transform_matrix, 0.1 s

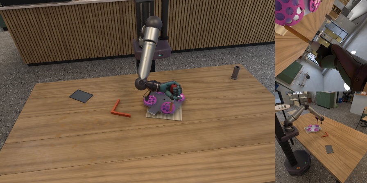R 685 103 188, 76 63 -16, -65 75 -10, 0, tips 35 60 105, 20 34 72, 6 33 71, -9 30 66, -22 30 63. Base. Camera 1455 -187 877, -78 5 -62, 10 99 -4
matrix: -0.060 -0.649 0.759 0.685 -0.183 0.754 0.631 0.103 -0.981 -0.101 -0.164 0.188; gripper: 0.000; thumb: 0.035 0.060 0.105; index: 0.020 0.034 0.072; middle: 0.006 0.033 0.071; ring: -0.009 0.030 0.066; little: -0.022 0.030 0.063
base: 0.000 0.000 0.000

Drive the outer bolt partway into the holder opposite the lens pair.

matrix: -0.067 -0.646 0.760 0.684 -0.172 0.758 0.629 0.104 -0.983 -0.089 -0.162 0.186; thumb: 0.034 0.063 0.103; index: 0.020 0.046 0.057; middle: 0.006 0.044 0.060; ring: -0.010 0.041 0.052; little: -0.020 0.040 0.049
